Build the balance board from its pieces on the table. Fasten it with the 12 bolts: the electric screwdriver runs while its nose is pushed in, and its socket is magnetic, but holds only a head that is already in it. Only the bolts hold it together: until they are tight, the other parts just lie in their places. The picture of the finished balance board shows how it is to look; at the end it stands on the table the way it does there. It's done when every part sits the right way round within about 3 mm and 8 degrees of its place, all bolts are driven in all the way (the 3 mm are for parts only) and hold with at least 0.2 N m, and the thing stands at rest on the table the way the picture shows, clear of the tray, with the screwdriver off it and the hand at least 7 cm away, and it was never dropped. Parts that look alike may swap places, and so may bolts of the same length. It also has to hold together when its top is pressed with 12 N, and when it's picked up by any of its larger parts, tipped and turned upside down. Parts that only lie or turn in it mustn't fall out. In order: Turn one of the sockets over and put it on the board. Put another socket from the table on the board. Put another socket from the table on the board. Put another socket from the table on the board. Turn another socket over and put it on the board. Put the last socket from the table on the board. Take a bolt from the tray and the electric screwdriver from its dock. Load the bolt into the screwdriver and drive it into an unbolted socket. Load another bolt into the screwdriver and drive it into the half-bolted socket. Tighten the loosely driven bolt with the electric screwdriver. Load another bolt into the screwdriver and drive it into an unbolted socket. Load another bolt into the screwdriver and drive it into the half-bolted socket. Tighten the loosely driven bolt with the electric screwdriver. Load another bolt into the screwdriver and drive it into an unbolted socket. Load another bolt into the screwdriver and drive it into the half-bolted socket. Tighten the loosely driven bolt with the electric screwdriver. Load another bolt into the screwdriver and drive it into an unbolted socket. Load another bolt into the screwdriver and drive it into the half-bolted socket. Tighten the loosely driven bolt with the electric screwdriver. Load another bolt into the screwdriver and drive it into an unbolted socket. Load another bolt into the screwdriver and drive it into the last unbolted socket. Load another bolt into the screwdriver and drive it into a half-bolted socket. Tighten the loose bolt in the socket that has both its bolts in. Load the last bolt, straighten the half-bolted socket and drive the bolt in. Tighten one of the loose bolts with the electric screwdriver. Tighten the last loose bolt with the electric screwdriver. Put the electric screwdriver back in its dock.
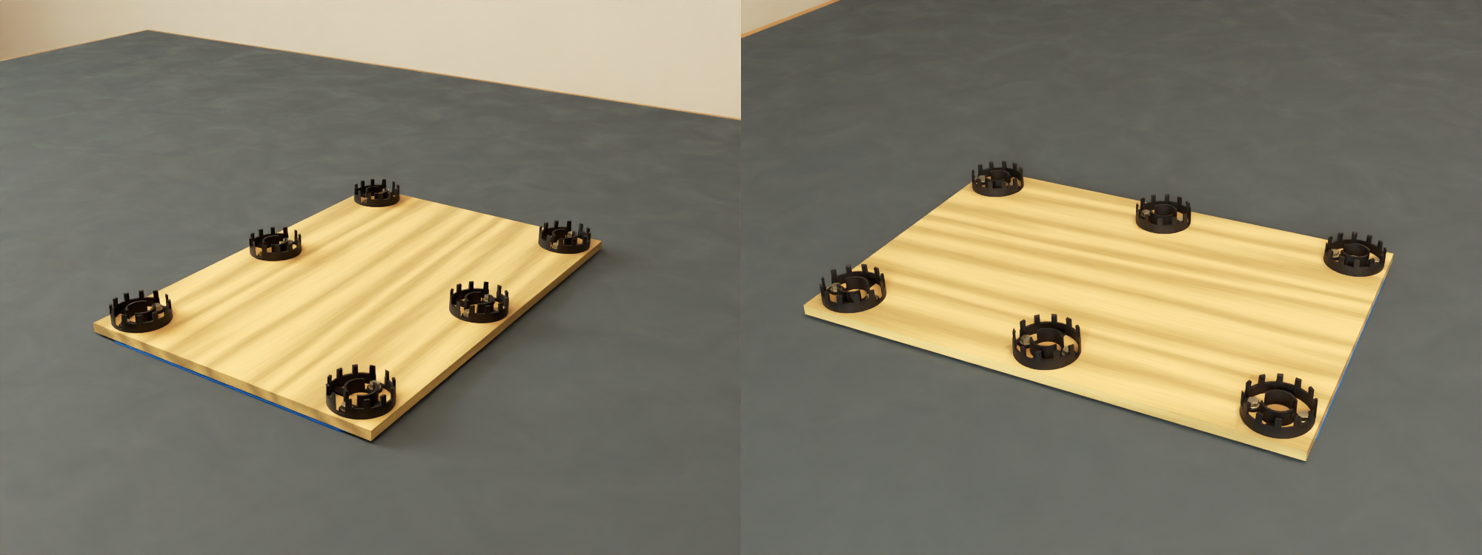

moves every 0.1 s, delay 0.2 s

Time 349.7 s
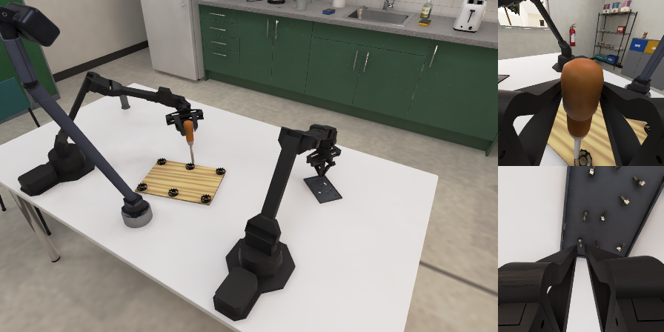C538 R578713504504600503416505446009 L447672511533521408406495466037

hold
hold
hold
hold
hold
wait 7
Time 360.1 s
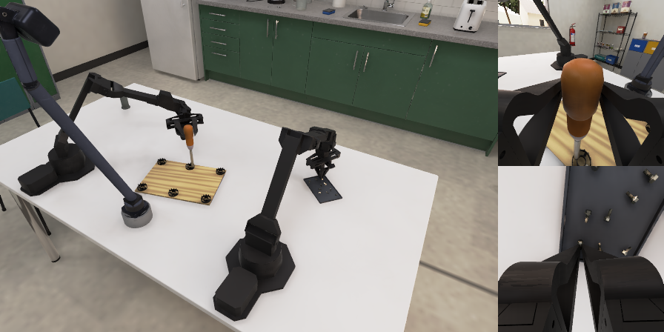C538 R578716504504600503416505445002 L446676510532520408406494466037

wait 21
L503486502
L503487501
L503488501
L503489501
L504489501
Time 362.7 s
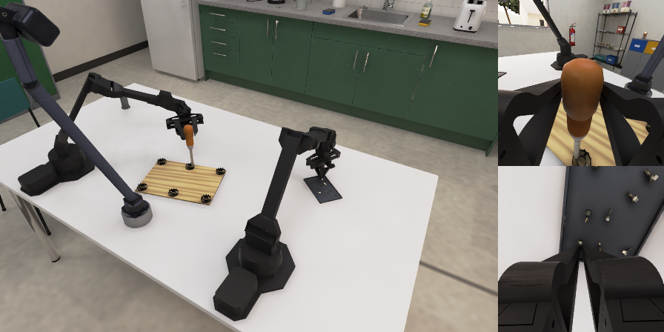C538 R578716504504600503416505445002 L446676510532520408406494466037

hold
L504488501
hold
L504488501
hold
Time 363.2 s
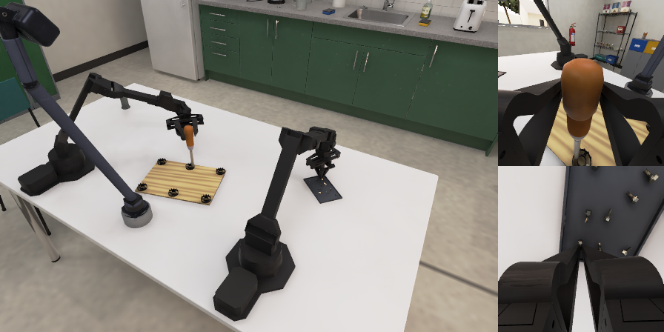C538 R578716504504600503416505445002 L446677510532520408406494466037

hold
hold
hold
hold
hold
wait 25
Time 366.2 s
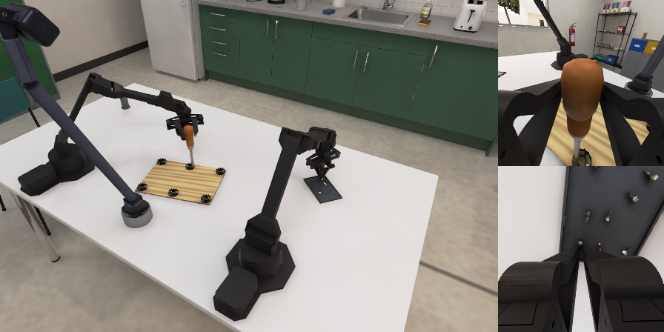C538 R578716504504600503416505445002 L446677510532520408406494466037

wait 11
R500492503
R501481507503500498500 L503491500
R502469509505500498500 L503495500500500498500
R502460512506501497500 L501501500500500499500
R499453514507503497500 L499506500501500500500
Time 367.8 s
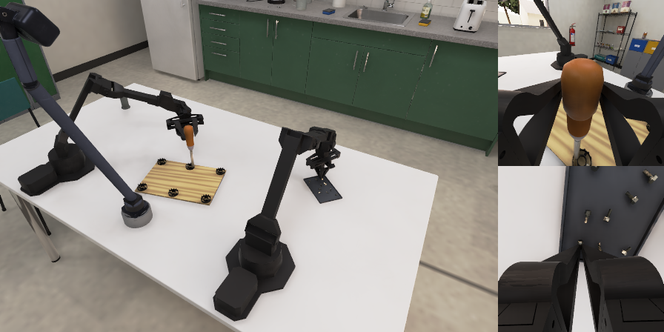C538 R578716504504600502416505445002 L446677510532520408406494466037

R494452515507505498500 L499508500
R485456517507509500500 L498509500501500501500
R475464519508513502500
R466470522509516503500 L499508500
R459476523509519504500
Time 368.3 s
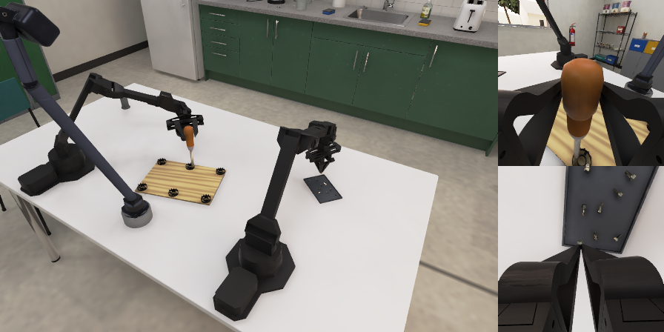C538 R576707506503600504412505452002 L446678510532520408406494466037

R453481522509521505500
R450484521509522507500 L498508500
R449484519509522507500 L499508500502500501500
R449483517508522508500
R449482515507522508500
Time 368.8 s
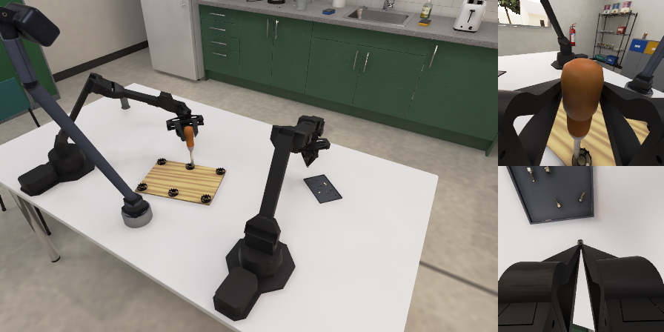C538 R561705513498599510403501476002 L446678510533520408406494466037

R449482515506522509500 L499508499
R449483514506522509500
R451483512506522509500
R452484509505522509500
R454484508504522510500 L498507499
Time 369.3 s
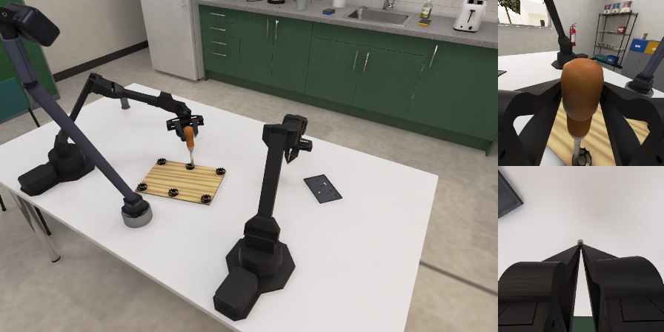C538 R542704517490598516401489508002 L446678510533520408406494465037

R454485507504522511500
R453484506503522511500
R452483505503522511500
R452482503502522511500
R452482502501521511500
